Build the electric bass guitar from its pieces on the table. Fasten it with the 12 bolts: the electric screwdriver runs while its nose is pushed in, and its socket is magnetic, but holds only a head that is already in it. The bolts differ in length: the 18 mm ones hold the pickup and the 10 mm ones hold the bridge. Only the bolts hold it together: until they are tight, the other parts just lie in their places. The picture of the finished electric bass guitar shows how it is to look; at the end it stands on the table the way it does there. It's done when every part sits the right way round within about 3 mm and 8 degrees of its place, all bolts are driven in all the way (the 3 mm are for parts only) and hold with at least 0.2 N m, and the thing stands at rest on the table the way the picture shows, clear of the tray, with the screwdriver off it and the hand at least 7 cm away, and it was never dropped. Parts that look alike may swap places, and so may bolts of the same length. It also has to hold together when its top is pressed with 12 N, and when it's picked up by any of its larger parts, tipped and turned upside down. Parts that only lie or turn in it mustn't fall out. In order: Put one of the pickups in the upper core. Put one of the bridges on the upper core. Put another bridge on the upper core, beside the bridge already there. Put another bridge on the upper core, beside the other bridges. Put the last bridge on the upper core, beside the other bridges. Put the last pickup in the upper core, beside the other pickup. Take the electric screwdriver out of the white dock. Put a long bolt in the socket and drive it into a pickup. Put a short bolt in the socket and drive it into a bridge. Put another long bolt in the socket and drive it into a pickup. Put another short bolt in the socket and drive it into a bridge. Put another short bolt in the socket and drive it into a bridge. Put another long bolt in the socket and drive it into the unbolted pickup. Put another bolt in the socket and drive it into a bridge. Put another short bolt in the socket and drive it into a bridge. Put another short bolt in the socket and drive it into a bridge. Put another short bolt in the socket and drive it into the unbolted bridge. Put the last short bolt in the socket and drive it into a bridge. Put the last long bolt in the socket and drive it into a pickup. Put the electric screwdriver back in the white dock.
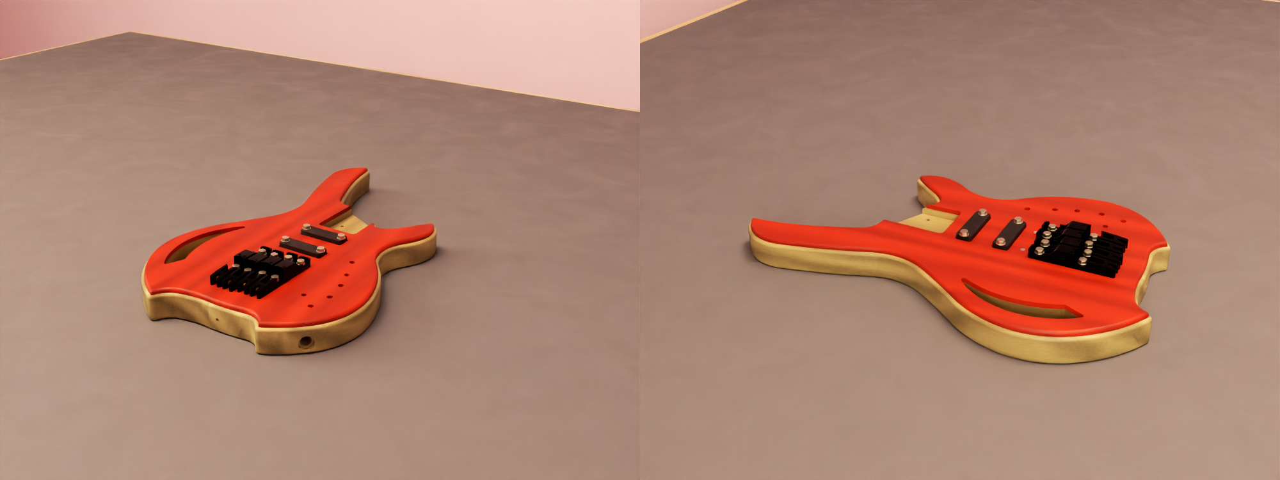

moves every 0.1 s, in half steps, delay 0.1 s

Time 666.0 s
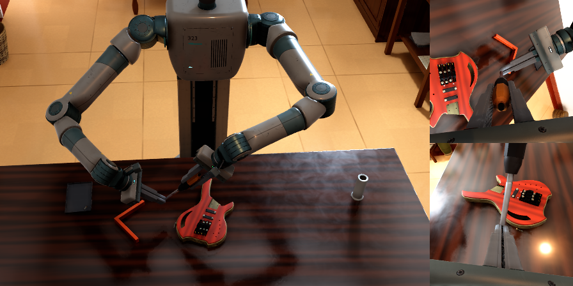C544 R462865552567573517502521402002e370816612 L484835546442580515423440521027e593770585

hold
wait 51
R503498503500500500515
R503498503500500500508
R501498502
hold
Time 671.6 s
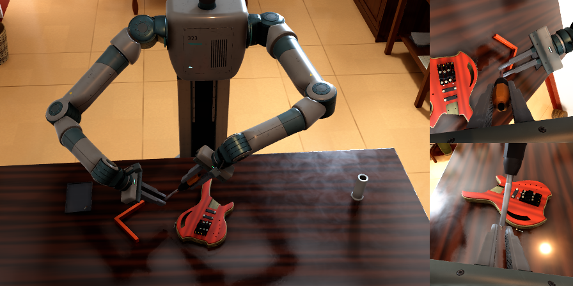C544 R462865552567573518502521402009e370816611 L484835546442580516423440520027e593771585

hold
hold
R491494502498498501500 L508490502500500500500
R473486500495496503500 L517478498499500496500
R449480498490492506500 L527470492497500489500
R428482499483484512500 L531474485494500476500
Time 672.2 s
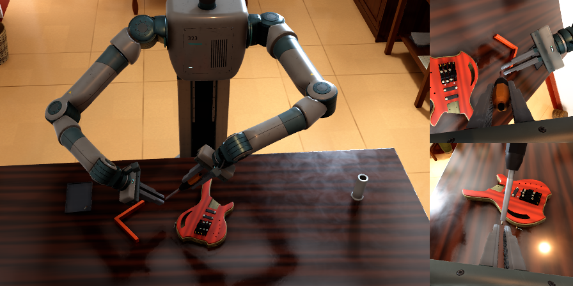C544 R458864552565574517504519402009e368814612 L486833546443581515422441521027e593768585

R413490503477478517491 L528486478490500465500
R403498507474472522500 L522500470488500458500
R399506508474470522500 L518510467488500458500
R399512510473468524500 L517518465486500455500
R398516512473468524500 L518524469486500455500
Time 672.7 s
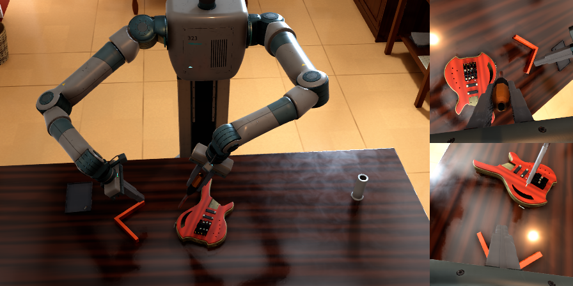C544 R438864553551585514521503402000e360807617 L490833539468594509409467524027e581756583

R400518514475468525500 L516526475486500455500
R399520516477466525500 L516528483487500460500
R401520517479466526500 L514526487488500464500
R401522517481464526500 L510524492492500473500
R401520517481464526500 L507520498496500484500
